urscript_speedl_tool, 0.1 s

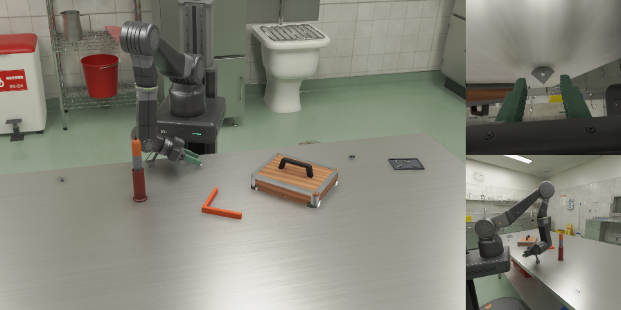R -120 979 1812, 82 51 24, -29 2 96, 38. Base. Camera 1005, 1 47 88, 100 -1 0

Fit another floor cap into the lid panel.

speedl(in_tool([0.027, -0.003, 0.014, -0.01, 0.03, 0.02]), a=5)
rq_move(166)
set_base([0.000, 0.000, 0.00])
